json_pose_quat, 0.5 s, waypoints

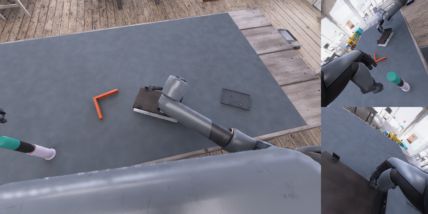R 498 -117 70, -1 1 -100, 92 -38 -1, 0, tips 16 40 124, 24 53 124, 6 53 125, -14 43 56. L 325 475 280, 0 0 -100, -58 82 0, 55, tips 17 -11 123, 27 -82 125, 6 -83 124, -16 -83 121. Base. Camera 113 -8 689, 45 -6 -89, -13 -99 0
{"right": {"position": [0.498, -0.117, 0.070], "rotation": [0.008, -0.832, -0.555, 0.000], "gripper": 0.000, "thumb": [0.016, 0.040, 0.124], "index": [0.024, 0.053, 0.124], "middle": [0.006, 0.053, 0.125], "ring": [-0.014, 0.043, 0.056]}, "left": {"position": [0.325, 0.475, 0.280], "rotation": [0.001, -0.303, 0.953, -0.001], "gripper": 0.055, "thumb": [0.017, -0.011, 0.123], "index": [0.027, -0.082, 0.125], "middle": [0.006, -0.083, 0.124], "ring": [-0.016, -0.083, 0.121]}, "base": [0.000, 0.000, 0.000]}

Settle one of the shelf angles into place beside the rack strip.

{"right": {"position": [0.498, -0.117, 0.066], "thumb": [0.018, 0.054, 0.118], "index": [0.023, 0.046, 0.121], "middle": [0.006, 0.047, 0.121], "ring": [-0.013, 0.042, 0.056]}, "left": {"rotation": [0.002, -0.303, 0.953, -0.001], "gripper": 0.056, "thumb": [0.016, -0.010, 0.123]}}
